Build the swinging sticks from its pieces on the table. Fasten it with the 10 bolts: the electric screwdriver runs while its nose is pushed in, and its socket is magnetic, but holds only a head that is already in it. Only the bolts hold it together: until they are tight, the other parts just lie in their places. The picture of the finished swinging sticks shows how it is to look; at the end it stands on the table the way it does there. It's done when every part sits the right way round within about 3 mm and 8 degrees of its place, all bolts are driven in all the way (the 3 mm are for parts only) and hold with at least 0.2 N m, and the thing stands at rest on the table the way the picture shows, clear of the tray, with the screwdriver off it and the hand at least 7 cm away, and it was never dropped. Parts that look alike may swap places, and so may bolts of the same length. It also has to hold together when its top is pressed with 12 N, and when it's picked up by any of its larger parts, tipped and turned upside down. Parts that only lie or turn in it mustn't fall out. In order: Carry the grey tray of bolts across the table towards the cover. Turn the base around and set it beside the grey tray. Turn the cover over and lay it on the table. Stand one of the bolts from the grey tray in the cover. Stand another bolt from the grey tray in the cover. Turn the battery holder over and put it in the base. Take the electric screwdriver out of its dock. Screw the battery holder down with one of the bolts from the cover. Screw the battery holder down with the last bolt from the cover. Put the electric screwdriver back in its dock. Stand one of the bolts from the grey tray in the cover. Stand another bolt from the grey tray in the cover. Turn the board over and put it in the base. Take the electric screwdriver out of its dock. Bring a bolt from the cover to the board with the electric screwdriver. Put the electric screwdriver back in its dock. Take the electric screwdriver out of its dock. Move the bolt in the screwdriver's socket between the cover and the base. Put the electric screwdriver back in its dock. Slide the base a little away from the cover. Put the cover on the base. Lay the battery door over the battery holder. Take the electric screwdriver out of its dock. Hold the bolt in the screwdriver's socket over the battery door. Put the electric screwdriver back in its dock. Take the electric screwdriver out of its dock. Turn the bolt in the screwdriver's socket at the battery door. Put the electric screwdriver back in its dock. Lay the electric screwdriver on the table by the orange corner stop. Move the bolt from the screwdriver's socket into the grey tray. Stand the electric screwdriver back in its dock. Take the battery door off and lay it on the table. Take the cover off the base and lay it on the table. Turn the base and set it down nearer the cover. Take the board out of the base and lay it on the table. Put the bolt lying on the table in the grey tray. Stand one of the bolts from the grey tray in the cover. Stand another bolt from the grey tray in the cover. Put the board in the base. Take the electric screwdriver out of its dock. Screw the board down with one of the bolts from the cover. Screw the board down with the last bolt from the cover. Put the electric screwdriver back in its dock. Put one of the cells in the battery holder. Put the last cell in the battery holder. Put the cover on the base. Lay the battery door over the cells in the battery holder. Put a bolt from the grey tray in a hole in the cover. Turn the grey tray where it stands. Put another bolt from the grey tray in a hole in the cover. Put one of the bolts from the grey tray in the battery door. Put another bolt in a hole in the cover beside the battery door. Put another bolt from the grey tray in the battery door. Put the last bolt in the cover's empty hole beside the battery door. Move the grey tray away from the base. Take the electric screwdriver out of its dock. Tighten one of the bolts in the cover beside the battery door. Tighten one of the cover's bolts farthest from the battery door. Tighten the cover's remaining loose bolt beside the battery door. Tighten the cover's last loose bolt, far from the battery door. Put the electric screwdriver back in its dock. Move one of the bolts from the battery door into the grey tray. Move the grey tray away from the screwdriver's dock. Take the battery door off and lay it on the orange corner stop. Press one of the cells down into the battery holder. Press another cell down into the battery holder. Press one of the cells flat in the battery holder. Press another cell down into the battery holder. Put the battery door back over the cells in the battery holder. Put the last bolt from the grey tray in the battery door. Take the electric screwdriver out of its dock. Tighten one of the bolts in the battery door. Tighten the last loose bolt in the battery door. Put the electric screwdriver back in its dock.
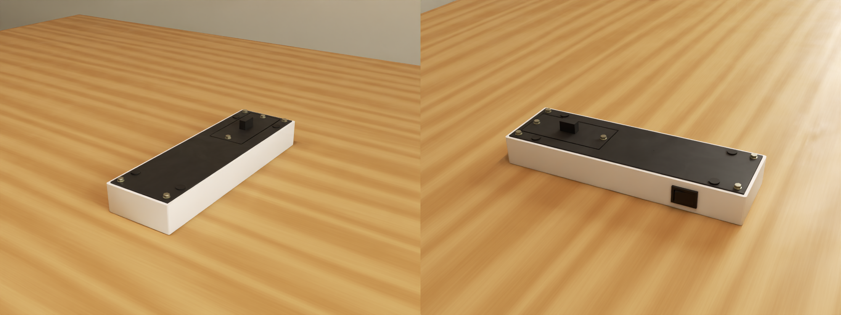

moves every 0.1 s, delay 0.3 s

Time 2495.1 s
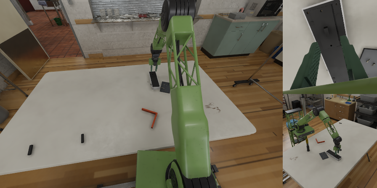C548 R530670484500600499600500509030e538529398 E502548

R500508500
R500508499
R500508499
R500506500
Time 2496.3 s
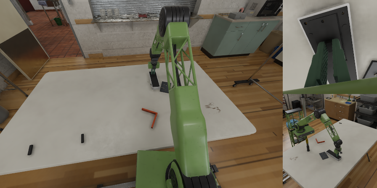C548 R529680486500600499600500509008e537536403 E502548

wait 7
R500497500
R499487500
R496478500500502500500
R485479502500507500500
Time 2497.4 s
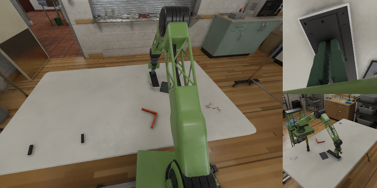C548 R529680486500600499600500509007e537536403 E502548

R472487506500512500500
R458499508500517500500
R451508508500520500500
R451511509500521500500
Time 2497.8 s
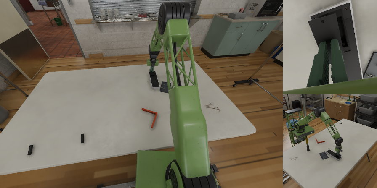C548 R524672487500600499600500501007e535532400 E502548

R457510507500519501500
R468511506500514501500
R479514504500510500500
R489518502500505500500
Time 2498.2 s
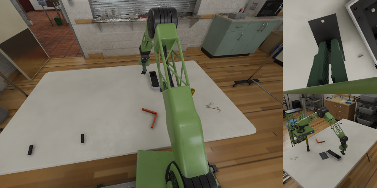C548 R504675490499600498596500471007e523537402 E502548

R495519501501502500500
R499518501
R500517501
R501511501
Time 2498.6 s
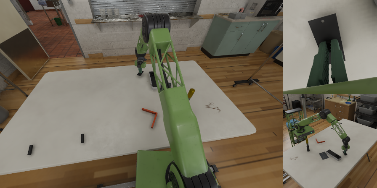C548 R496682492499600498591500460007e516543405 E502548

R501506500
hold
R500501500
hold
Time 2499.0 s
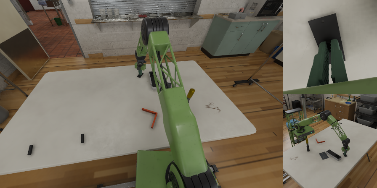C548 R496688492499600499591500459007e515548407 E502548

hold
R500501500
hold
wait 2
R500501500500500500514
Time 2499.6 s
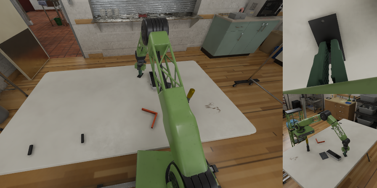C548 R496688492499600499591500459007e515548407 E502548

R500501500500500500513
hold
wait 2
R500491500
R500479499
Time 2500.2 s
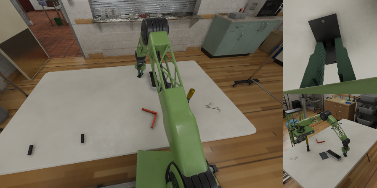C548 R496689492499600499591500459020e515548407 E502548

R505471494500498500500
R511469489500495500500
R521474480500492500500
R531481472500488500540
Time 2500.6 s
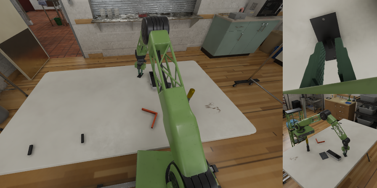C548 R496684492499600499591500459020e516545406 E502548

R536484468500486500540
R537484467499486500540
R535483466499485500540
R535484465499485500540
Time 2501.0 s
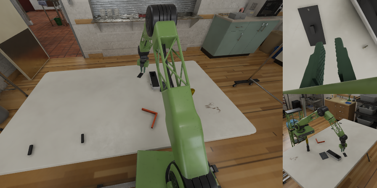C548 R505673483499600499596500471021e522532398 E502548

R533485466500487500528
R531488470500488500521
R524491476499490500500
R517493484499493500500
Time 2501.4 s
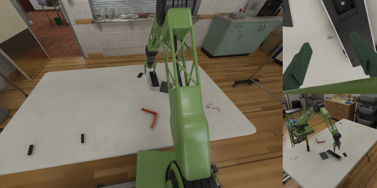C548 R521666468499600499600501493079e532518389 E502548

R510496492500496499500
R505499496
hold
R501500500499500500500
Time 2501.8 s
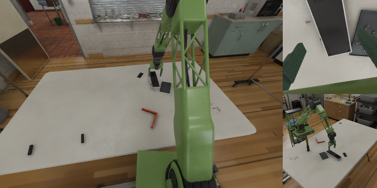C548 R532661457499600499600501509100e539510382 E502548

hold
hold
hold
hold
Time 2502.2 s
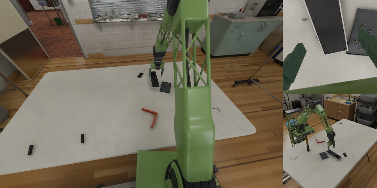C548 R533661456500600499600500510100e540509381 E502548

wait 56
R499503502500500500488
R499513508
R499522514500500500475
R499527517
R499525515
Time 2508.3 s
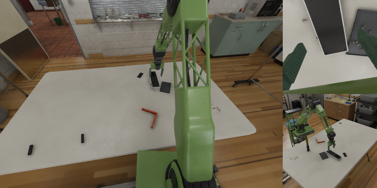C548 R533662457500600499600500510091e539510382 E502548

R499521509
R499515503
R500510501
R501509500
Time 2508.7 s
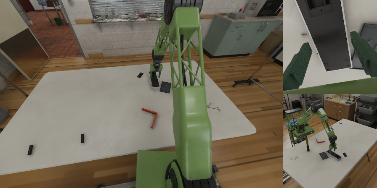C548 R533674464500600498600500510074e539519390 E502548

R500506500
R499503500
hold
hold
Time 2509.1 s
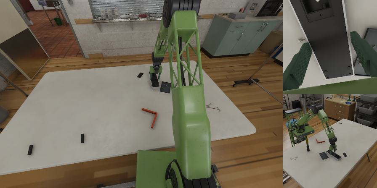C548 R533678464500600499600500510074e539523393 E502548

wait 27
R500499500
R499499500
R499499499
hold
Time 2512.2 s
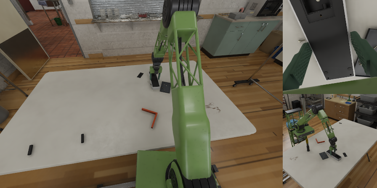C548 R532679464500600499600500510074e538523394 E502548

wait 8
R499500501
hold
hold
R499500500
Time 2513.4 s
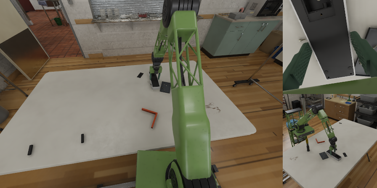C548 R532678464500600499600500510074e538523393 E502548

hold
hold
hold
hold
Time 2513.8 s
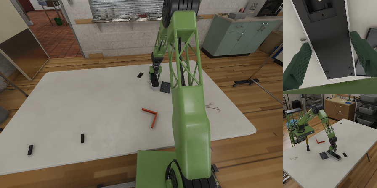C548 R532678464500600499600500510074e538523393 E502548

hold
hold
hold
hold
R501500500
hold
R501500499
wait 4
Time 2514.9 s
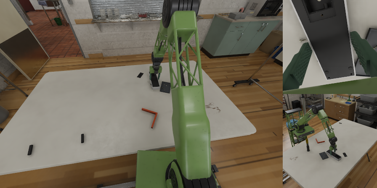C548 R532678464500600499600500510074e538523393 E502548

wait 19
R500502501
hold
hold
hold
hold
hold
